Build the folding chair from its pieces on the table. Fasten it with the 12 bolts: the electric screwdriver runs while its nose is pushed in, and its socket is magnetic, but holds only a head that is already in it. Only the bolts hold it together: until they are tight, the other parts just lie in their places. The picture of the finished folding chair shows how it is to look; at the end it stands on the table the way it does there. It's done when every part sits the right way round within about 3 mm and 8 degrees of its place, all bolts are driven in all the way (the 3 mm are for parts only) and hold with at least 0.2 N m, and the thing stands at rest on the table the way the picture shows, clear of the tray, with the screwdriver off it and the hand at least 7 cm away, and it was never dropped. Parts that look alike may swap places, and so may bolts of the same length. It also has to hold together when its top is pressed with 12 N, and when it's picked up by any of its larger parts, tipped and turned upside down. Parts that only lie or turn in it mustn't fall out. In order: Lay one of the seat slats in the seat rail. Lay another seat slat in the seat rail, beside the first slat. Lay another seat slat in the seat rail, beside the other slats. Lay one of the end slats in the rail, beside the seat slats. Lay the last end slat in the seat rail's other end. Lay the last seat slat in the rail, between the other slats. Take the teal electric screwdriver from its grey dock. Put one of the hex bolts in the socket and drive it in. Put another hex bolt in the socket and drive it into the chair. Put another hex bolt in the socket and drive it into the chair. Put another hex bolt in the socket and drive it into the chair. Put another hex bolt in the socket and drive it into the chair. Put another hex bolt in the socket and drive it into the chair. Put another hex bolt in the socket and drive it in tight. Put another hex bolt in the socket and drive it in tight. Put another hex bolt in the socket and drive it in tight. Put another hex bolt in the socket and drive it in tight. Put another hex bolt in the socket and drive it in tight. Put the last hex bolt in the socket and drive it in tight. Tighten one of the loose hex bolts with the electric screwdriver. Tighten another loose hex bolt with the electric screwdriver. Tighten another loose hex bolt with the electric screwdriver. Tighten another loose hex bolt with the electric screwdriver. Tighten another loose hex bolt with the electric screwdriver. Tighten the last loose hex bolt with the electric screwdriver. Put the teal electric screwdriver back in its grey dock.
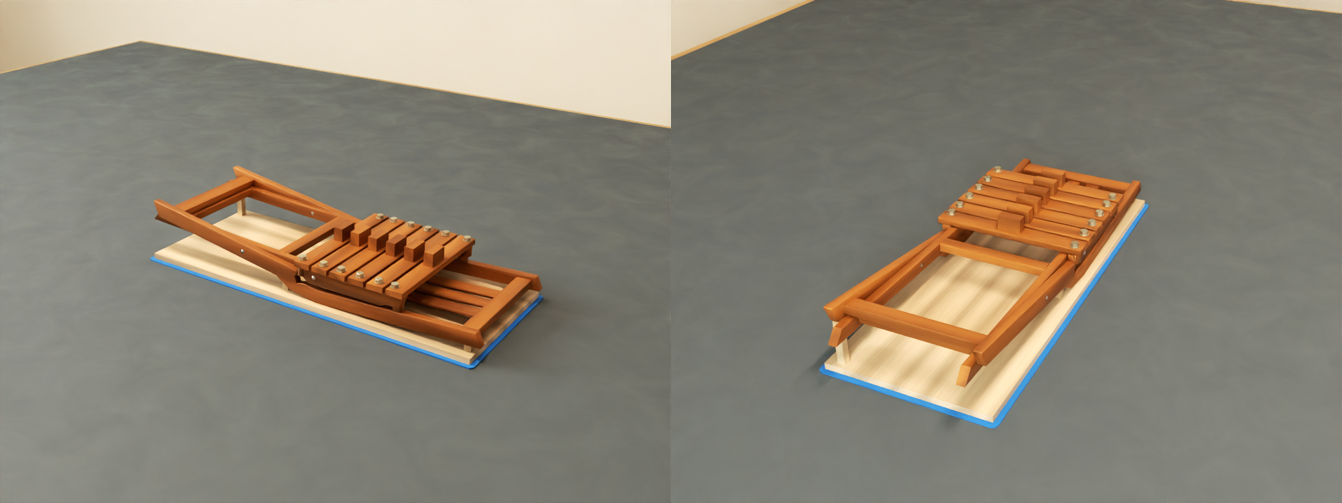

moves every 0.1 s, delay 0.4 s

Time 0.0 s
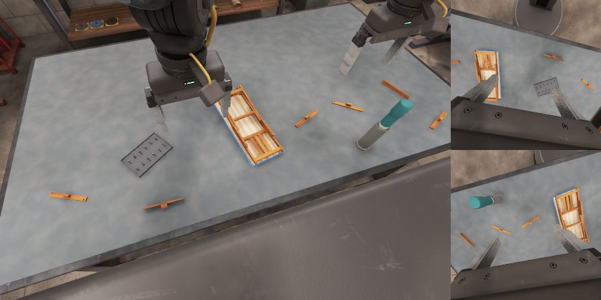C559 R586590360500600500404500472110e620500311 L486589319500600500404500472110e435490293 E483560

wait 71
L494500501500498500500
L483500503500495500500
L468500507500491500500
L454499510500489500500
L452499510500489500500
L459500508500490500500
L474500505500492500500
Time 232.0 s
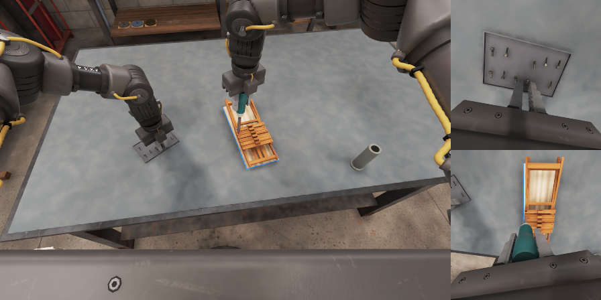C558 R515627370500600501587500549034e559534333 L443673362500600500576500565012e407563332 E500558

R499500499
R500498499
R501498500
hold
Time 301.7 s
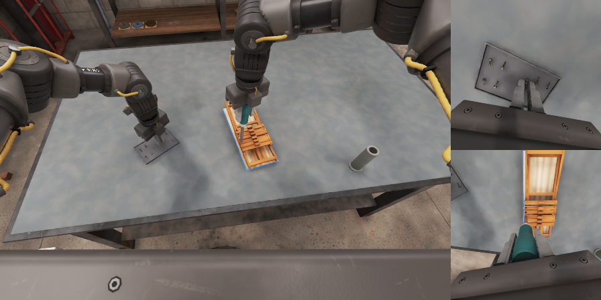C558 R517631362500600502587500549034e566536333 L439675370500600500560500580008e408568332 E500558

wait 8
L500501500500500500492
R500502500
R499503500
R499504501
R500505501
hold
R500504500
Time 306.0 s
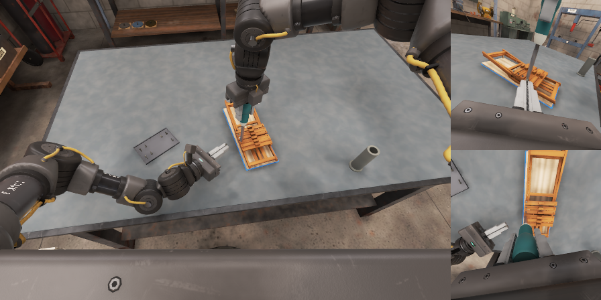C558 R517630362500600501585500553034e565535333 L503657351571518569570500428002e401612309 E500558

hold
hold
hold
hold
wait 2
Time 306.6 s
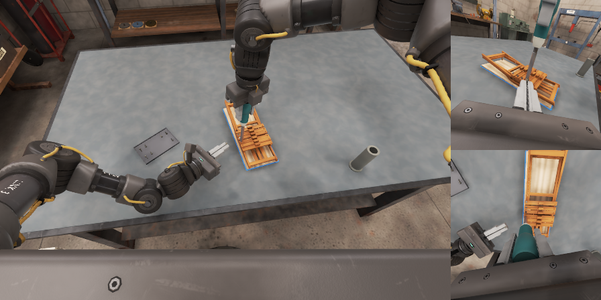C558 R517630362500600501585500553034e565535333 L503656352571518569570500428002e401612309 E500558

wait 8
R500498499
R500489499
R499477498
R493463493501501500500
R486455487500502500500
R477460481500502500500
R473473479500502500500
R475489480500502500500
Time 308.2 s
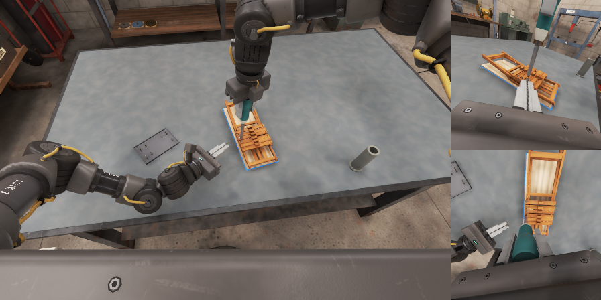C558 R517624361500600501585500553034e566532332 L503656352571518569570499428002e401612309 E500558

R481499485
R489505491 L501500500
R494507496
R497505499
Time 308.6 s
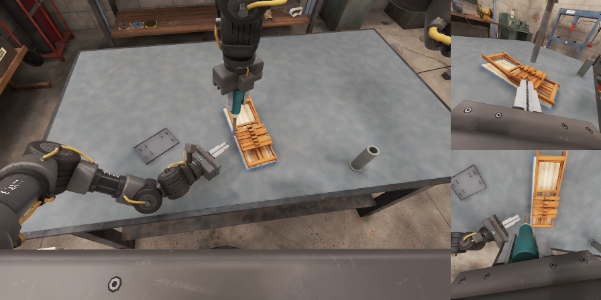C558 R507611354500600502587499550034e561523329 L503656352571518569570500428002e401612309 E500558

R499503499500501500500
hold
hold
hold
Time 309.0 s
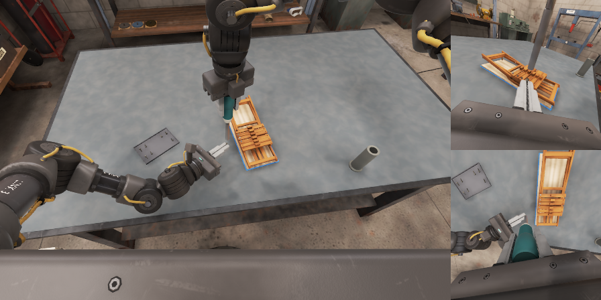C558 R504613351500600501587500549034e558524330 L503656352571518569570500428002e401612309 E500558

hold
hold
hold
hold
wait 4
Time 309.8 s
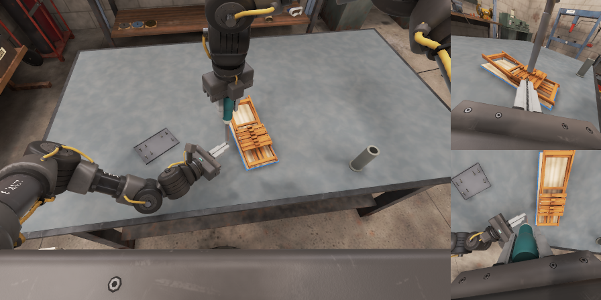C558 R503614351500600501587500549034e558525330 L503656352571518569570500428002e401612309 E500558

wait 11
L500498500
L501494500
L501491501
L500492501
L500493500
L500495500
L500496500
L499498500
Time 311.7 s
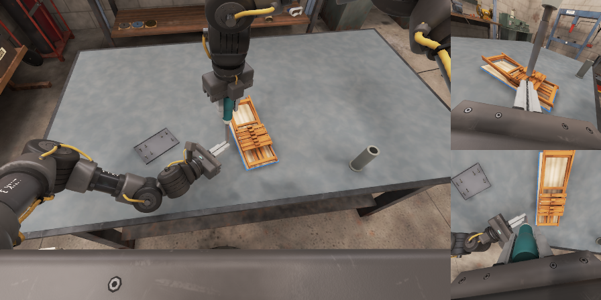C558 R503614351500600501587500549034e558525330 L504653352571518569570499428002e401610310 E500558

L499499499
L500499500
L501499501
L500499500
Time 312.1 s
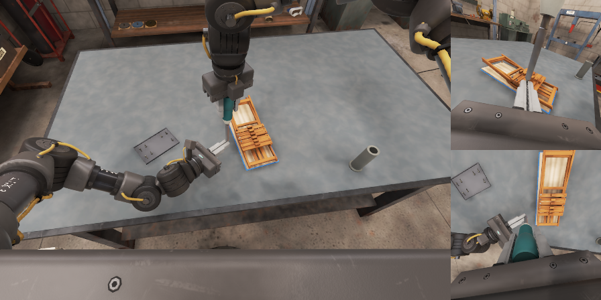C558 R503614351500600501587500549034e558525330 L503652352571518569570499428002e400610310 E500558

L500499499
L501499499
L503499500
L500499500
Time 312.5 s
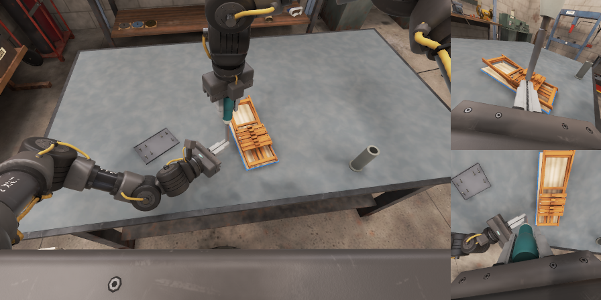C558 R503614351500600502587499549034e558525330 L503652352571518569570500428002e400610310 E500558

L497499499
L498499499
L501499499
hold
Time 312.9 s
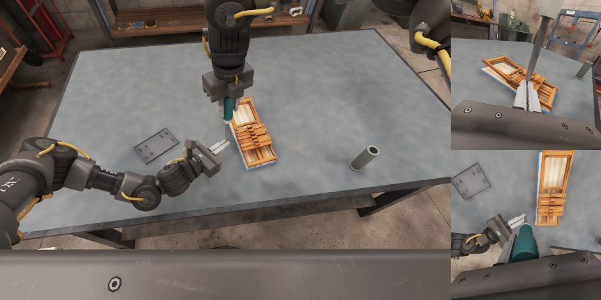C558 R504614351500600502587499549034e558524330 L504652352571518569570499428002e400610310 E500558

hold
hold
hold
hold
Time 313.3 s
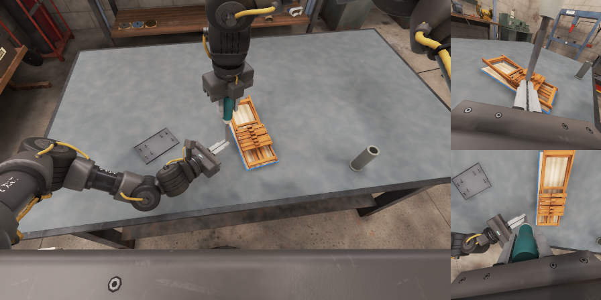C558 R503614351500600501587500549034e558525330 L503651352571518569570500428002e400610310 E500558

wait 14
L500499500501500499500
L501497501503500497500
L501494501506500495500
R499500499 L501492501508500492500
R499501499 L501492501509500491500e508512493
L501494501507500493500
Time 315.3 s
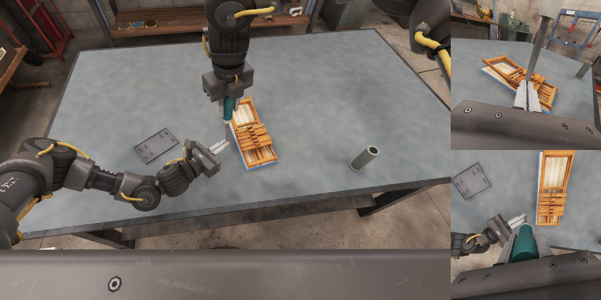C558 R503614351500600501587500549034e558524330 L503651352571517569570499428002e400610310 E500558

hold
L500498500
L501499500
R500503499500497500500
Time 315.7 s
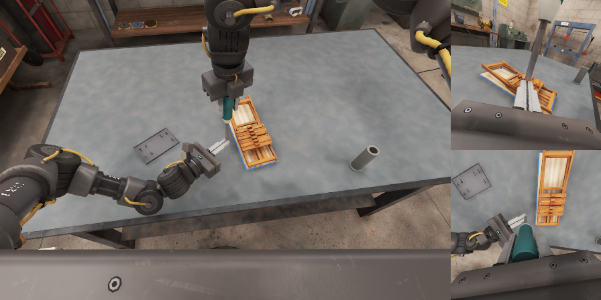C558 R503613351500600502587499549034e558524330 L504650352572504569570500428002e403614308 E500558

R500503499500495500500
R499503499500494501500
R499503499500495501500
L500499499
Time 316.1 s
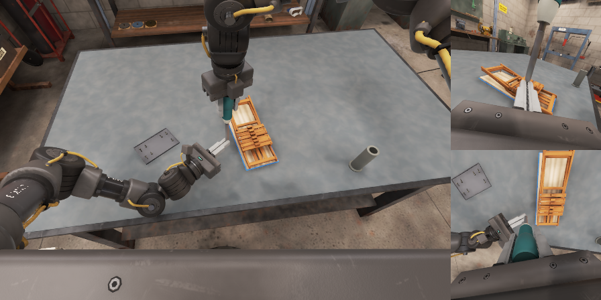C558 R503613351500600501587499549034e558524330 L504650352572502570570500428002e403615307 E500558

L499500499
hold
R500502500
L501499500
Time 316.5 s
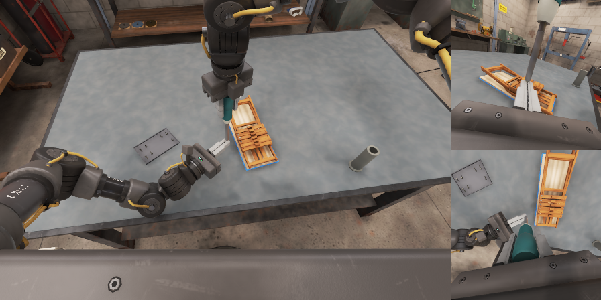C558 R503613351500600502584499554034e558524330 L504650352572502570570500428001e403615307 E500558

hold
hold
hold
hold
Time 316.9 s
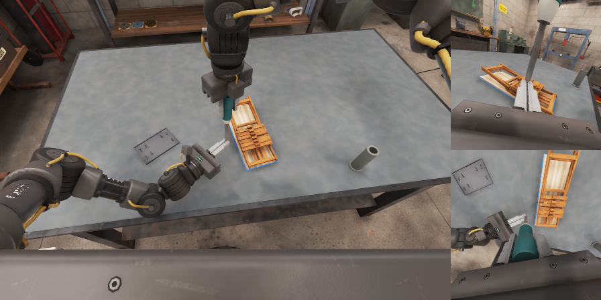C558 R503613351500600501584499555034e558524330 L504651352572502570570500428001e403615307 E500558

hold
hold
hold
hold
hold
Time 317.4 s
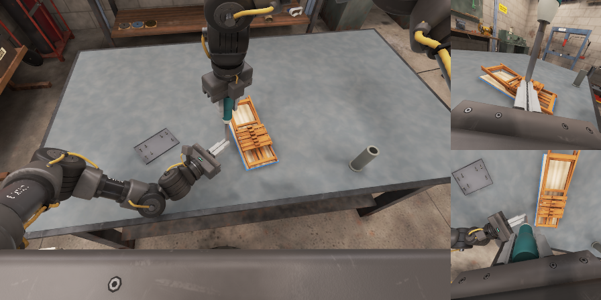C558 R503613351500600502584499555034e558524330 L504651352572502570570500428001e403615307 E500558

hold
hold
hold
hold
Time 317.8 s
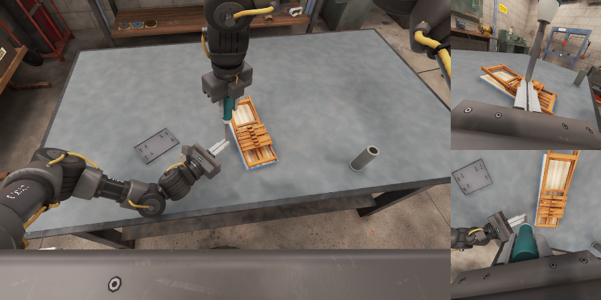C558 R503613351500600501584499555034e558524330 L504651352572502570570500428001e403615307 E500558

hold
hold
hold
R500502499500501501500
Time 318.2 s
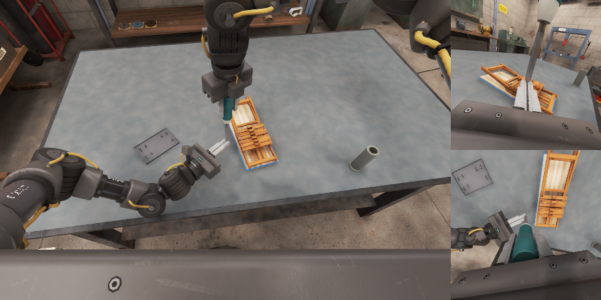C558 R503613351500600501584499555034e558524330 L504651352572502570570500428001e403615307 E500558

R500502499500505501500 L500497499501500499500
R500502499500507501500 L501496499
R500501500500505500500 L501494499502500498500
R500502500500502500500 L501494500
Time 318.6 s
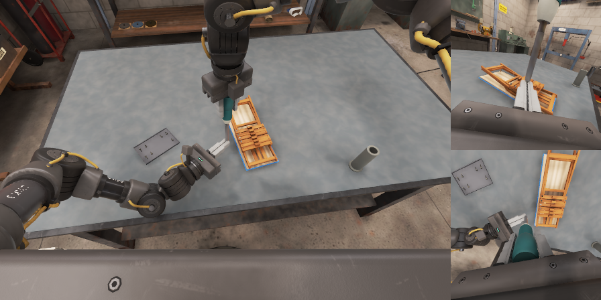C558 R503613351500600501584499555034e558524330 L504651352572502570570500428001e403615307 E500558

L500496500
hold
R500502499 L500500500
R500502499500499500500 L500501500
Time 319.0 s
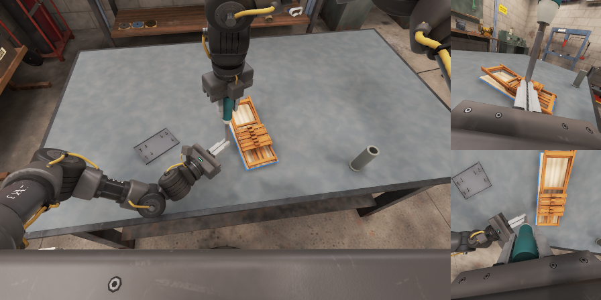C558 R503613351500600501587499549034e558524330 L504650352572501570570500428002e403616307 E500558

R500502499500497500500
R500502499500495500500
R500502499500495500500
R500502499500496500500
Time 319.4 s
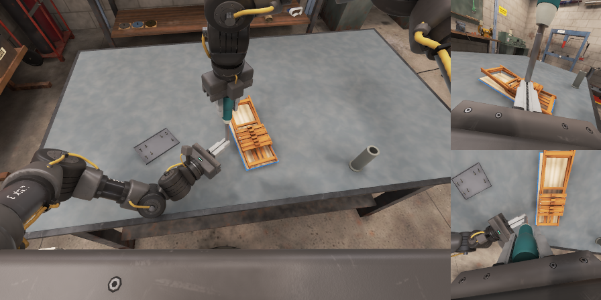C558 R503613351500600501587500549034e558524330 L504650352572500570570500428002e403616306 E500558

R500501499500497500500 L500500500
hold
hold
hold
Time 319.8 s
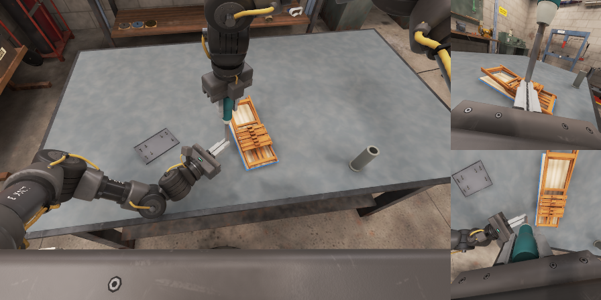C558 R503614351500600502584499554034e558524330 L504650352572500570570500428002e403616306 E500558

hold
hold
hold
hold
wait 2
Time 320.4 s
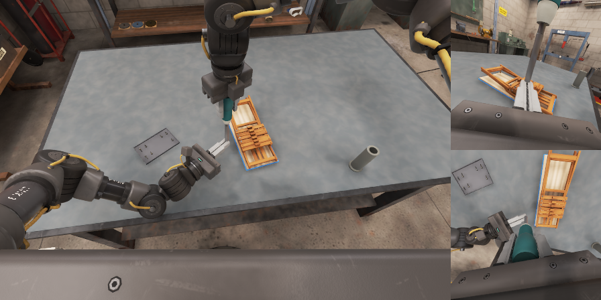C558 R503614351500600502583499556034e558524330 L504650352572500570570500428002e403616306 E500558

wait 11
L500499499500500500515
L500499499500500500508
hold
L500500500
hold
L496501496
L492502490
L483502485500500502500
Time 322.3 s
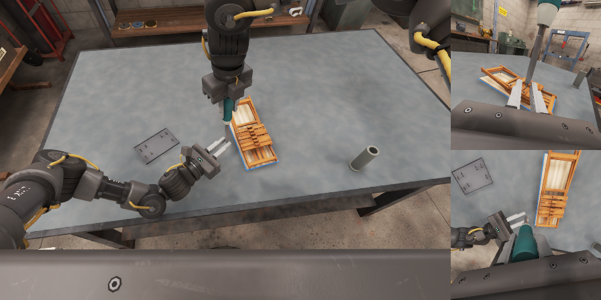C558 R503614351500600502583499556034e558525330 L504650352572500570570500428012e403616306 E500558

L476503481500500506504
L467503485501501516500e468478500
L462504492501502527500e460466502
L460505499501505534497
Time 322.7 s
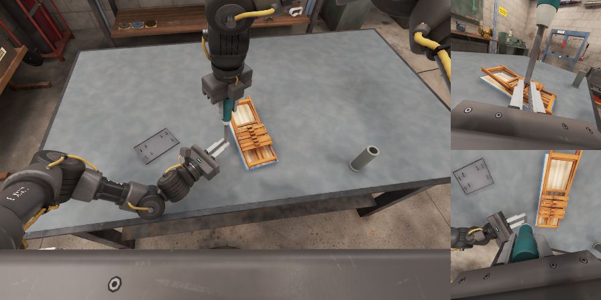C558 R503614351498600501583501555034e558525330 L502650350572500570570500428010e400616305 E500558

L461506502501507537500e459451506
Re500497499 L462506504501510537500e464448506
L463506505500512537500e470446507
L464505506499514536500e478445509
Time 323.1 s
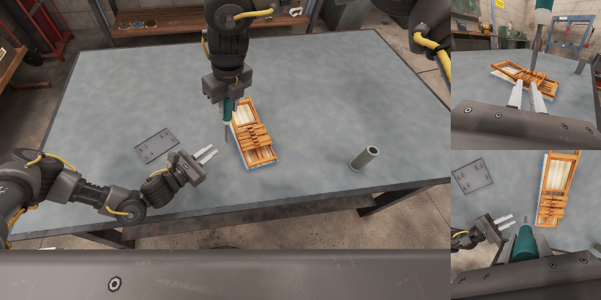C558 R503614351500600502583499556034e558525330 L489652346570517569566518427015e386605305 E500558

L463505508498516536500
L462505510496518534500e495446514
L460507510495519533500
R504499501500501500500 L459508510494521533500e509457517
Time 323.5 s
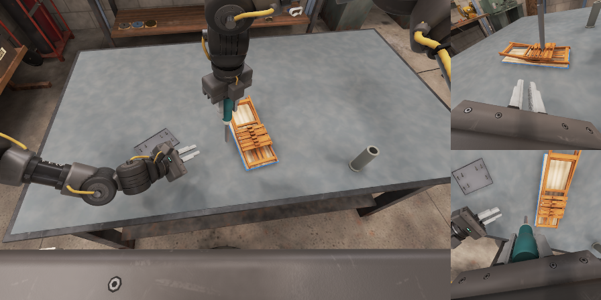C558 R503614351500600502583499556034e558524330 L474655347563549560540546421012e374585308 E500558

R508499502500502500500 L460508509493523532500e515465519
R517502505500503500500 L462507510491524530500
R526507509500503501500 L462509509489524528500
R531514511500503501500 L461511511487526527500
